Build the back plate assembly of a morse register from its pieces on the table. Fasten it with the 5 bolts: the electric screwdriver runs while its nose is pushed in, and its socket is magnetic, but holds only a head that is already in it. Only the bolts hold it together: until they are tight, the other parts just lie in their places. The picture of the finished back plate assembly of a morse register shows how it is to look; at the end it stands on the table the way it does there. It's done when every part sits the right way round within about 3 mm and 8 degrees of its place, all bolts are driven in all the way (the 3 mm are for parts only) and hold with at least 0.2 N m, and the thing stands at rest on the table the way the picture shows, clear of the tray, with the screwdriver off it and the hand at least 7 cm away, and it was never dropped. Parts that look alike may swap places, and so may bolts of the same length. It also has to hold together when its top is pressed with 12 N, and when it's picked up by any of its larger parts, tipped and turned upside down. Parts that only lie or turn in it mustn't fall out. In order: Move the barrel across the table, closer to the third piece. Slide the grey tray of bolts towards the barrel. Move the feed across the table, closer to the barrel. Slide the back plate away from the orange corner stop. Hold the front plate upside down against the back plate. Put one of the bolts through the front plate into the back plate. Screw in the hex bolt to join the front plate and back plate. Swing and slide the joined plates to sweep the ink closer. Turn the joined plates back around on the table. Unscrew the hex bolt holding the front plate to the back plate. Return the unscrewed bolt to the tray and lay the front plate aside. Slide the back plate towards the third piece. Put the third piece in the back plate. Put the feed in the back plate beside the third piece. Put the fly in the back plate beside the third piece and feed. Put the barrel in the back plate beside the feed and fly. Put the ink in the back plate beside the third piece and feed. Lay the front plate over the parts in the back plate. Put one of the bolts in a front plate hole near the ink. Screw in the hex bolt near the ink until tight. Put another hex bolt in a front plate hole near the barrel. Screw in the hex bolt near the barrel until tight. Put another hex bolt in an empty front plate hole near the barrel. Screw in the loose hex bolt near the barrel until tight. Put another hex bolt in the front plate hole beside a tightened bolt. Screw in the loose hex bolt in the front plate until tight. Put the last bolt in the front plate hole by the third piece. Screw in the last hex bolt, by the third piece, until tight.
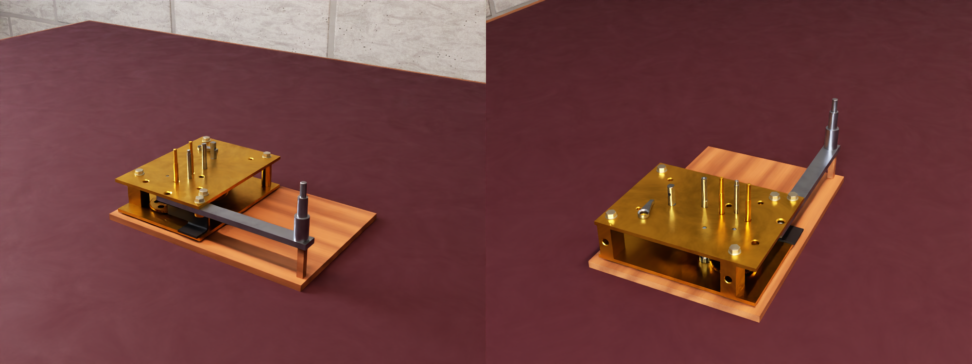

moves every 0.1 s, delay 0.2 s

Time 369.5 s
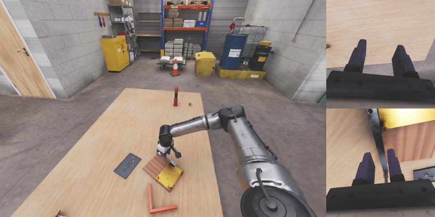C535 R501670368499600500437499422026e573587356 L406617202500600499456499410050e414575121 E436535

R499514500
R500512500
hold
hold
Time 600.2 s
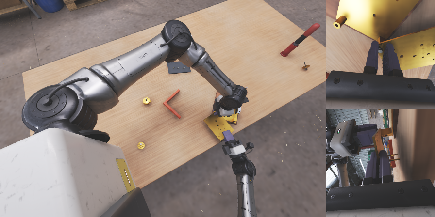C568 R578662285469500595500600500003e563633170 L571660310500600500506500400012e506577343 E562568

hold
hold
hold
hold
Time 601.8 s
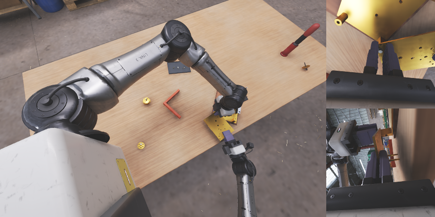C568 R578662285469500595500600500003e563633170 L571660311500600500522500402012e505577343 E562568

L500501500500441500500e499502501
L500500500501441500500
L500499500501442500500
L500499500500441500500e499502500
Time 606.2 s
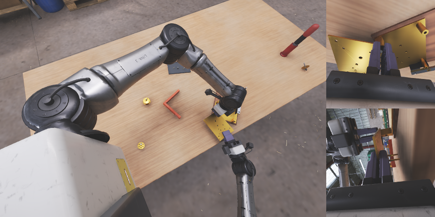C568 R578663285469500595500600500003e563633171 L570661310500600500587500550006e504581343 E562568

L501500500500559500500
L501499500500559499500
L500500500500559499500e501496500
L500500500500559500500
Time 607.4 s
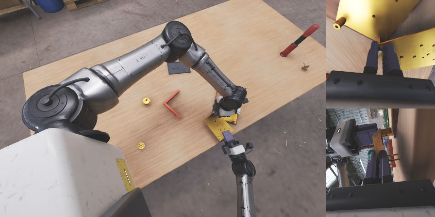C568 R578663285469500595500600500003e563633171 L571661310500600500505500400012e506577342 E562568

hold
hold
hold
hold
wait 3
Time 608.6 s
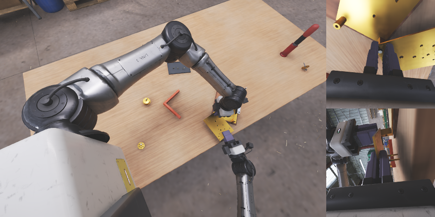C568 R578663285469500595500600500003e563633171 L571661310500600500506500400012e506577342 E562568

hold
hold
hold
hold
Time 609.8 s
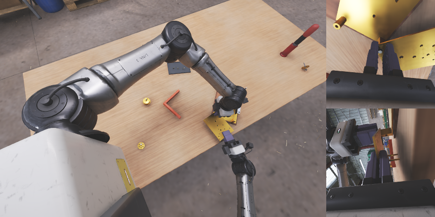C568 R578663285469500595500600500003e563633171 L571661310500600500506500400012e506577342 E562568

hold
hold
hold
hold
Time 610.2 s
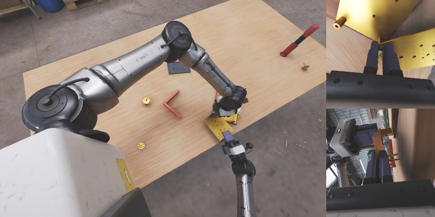C568 R578663285469500595500600500003e563633171 L571661310500600500506500400012e506577342 E562568

hold
hold
hold
hold
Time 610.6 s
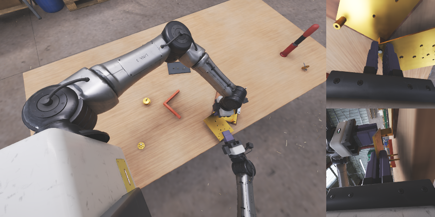C568 R578663285469500595500600500003e563633171 L571661310500600500506500400012e506577342 E562568

L500500501500486500500
L500500501500464500500
L500500500500450500500e499501501
L500499500500447500500
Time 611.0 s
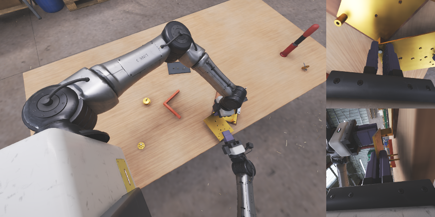C568 R578663285469500595500600500003e563633171 L571661311500600500521500402012e506578343 E562568

L500499500500446500500
L500500500500445500500e499500500
L500500500500445500500
L501499500500446500500
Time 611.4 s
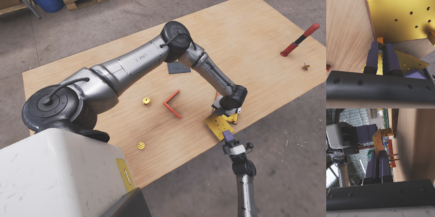C568 R578662285469500595500600500003e563633170 L571660310500600500584500446012e505578343 E562568

L500501501500446500500e499502500
L500500500500446500500
L500500500500446500500
L500500500500445500500e499503501
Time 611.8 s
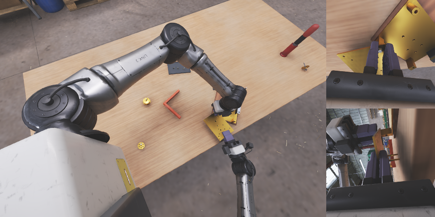C568 R578663285469500595500600500003e563633171 L570661310500600501597500523012e505580343 E562568

L500500501500445500500
L500500500500446500500
L500500500500446500500e499501500
L500500499500446500500
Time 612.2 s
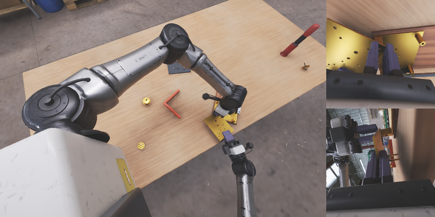C568 R578662285469500595500600500003e563633171 L571660310500600501550500586012e504580343 E562568

L500500500500446500500
L500500500500445500500e499503500
L500500500500445500500
L500500500500446500500
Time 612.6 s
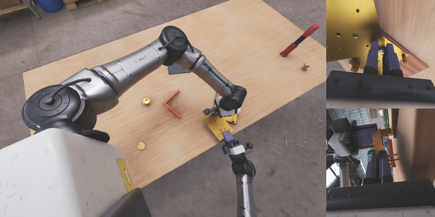C568 R578663285469500595500600500003e563633171 L571661309499600500473499596012e504582343 E562568

L499500500500446500500e498503501
L500500500500446500500
L500500500500445500500e499502501
L500500501500445500500
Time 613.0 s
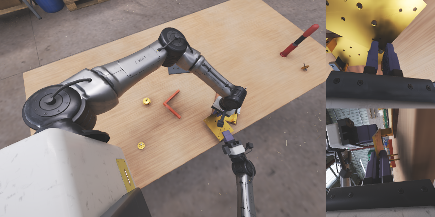C568 R578663285469500595500600500003e563633171 L571661309499600500412499547012e503583343 E562568

L500500501500446500500
L500500500500446500497e498504500
L500500500500459500497
L500500500500481499505
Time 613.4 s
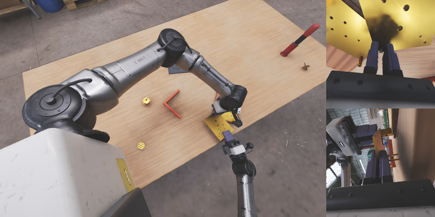C568 R578662285469500595500600500003e563633170 L571660310499600499405499469012e502585344 E562568

hold
L500500500500500500500
L500500500500500500497
hold
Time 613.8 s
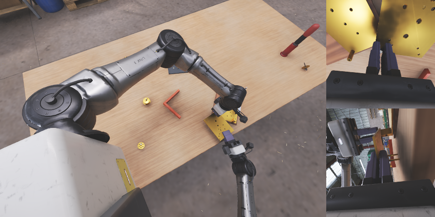C568 R578662285469500595500600500003e563633171 L571660310500600499417500445007e502586344 E562568

hold
hold
L501500500500516500500
L501500500500539500500e503495499
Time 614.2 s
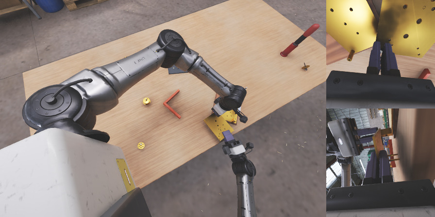C568 R578662285469500595500600500003e563633171 L571661310500600500417500445006e502586344 E562568

L501500500500554500500
L501500501500558500500
L501500501500559500500e502495499
L501499500500559500500
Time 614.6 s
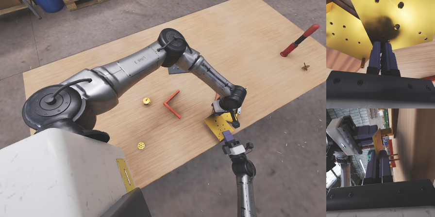C568 R578662285469500595500600500003e563633171 L571661310500600500400500500006e503584344 E562568

L501499500500559500500
L501499500500559500500e502495500
L501499501500559500500
L501499500500559500500
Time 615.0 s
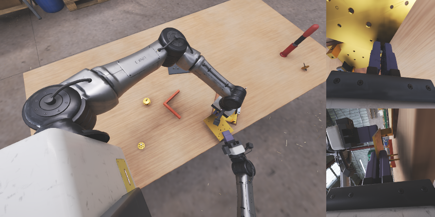C568 R578663285469500595500600500003e563633171 L571661309499600500436500577006e503584343 E562568

L501499500500559500500e502495500
Re502497501 L501499500500559500500
L501499500500559500500
L501499500500559500500
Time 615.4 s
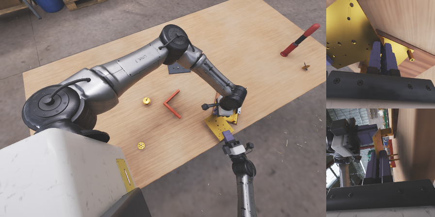C568 R578662285469500595500600500003e563632170 L571660309499600500517500598006e504581343 E562568

L501499500500559499500
L501499500500559499500e501495500
L501499500500559500500
L501499500500559500500
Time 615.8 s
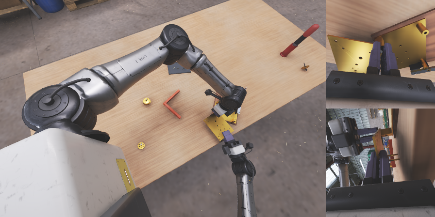C568 R578663285469500595500600500003e563633171 L570661310500600500587500550006e504581343 E562568

L501499500500559500500e501497500
L501499500500559500500
L501499500500559499500e501496500
L501499500500559499500
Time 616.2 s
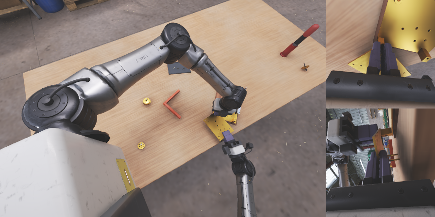C568 R578663284469500595500600500003e563632171 L570661310500600500594500466006e505579343 E562568

L501499500500559500500
L500499500500559500506e501497500
L500499500500544500500
L500499500500520500500
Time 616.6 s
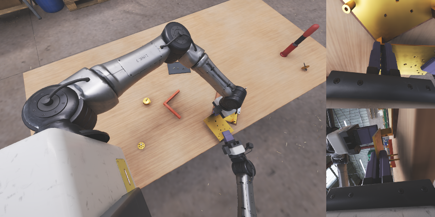C568 R578663284469500595500600500003e563632171 L571661310500600500534500406006e506578343 E562568

hold
L500500501
hold
L500501500500500500500
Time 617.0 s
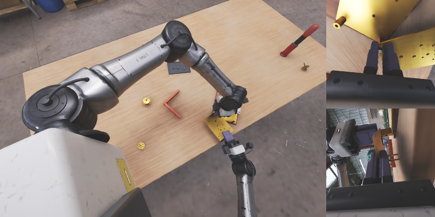C568 R578663285469500595500600500003e563632171 L571661310500600500506500400012e506577342 E562568

hold
L500500500
hold
hold
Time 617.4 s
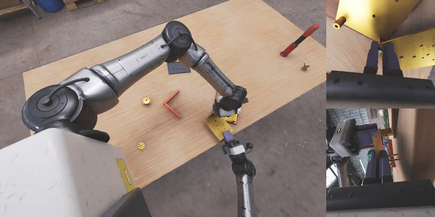C568 R578663285469500595500600500003e563632171 L571661310500600500506500400012e506577342 E562568

hold
hold
hold
hold
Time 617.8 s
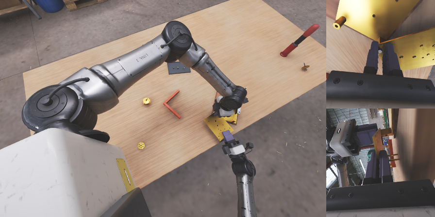C568 R578663285469500595500600500003e563632171 L571661310500600500506500400012e506577342 E562568

hold
hold
hold
hold
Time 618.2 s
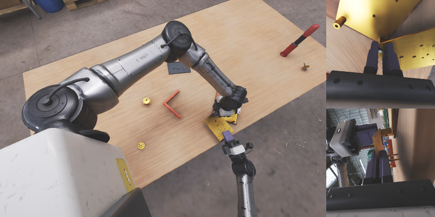C568 R578663285469500595500600500003e563632171 L571661310500600500506500400012e506577342 E562568

hold
hold
hold
hold
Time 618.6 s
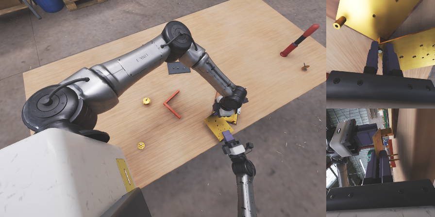C568 R578663285469500595500600500003e563632171 L571661310500600500506500400012e506577342 E562568

hold
hold
hold
hold
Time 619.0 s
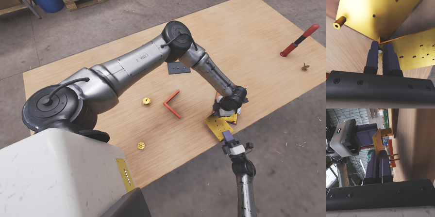C568 R578663285469500595500600500003e563632171 L571661310500600500506500400012e506577342 E562568

hold
hold
hold
hold
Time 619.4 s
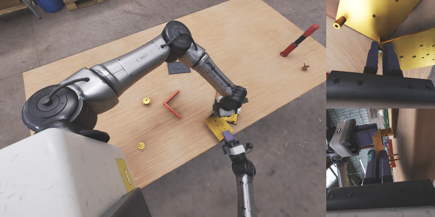C568 R578663285469500595500600500003e563632171 L571661310500600500506500400012e506577342 E562568

hold
hold
hold
L500500501500486500500
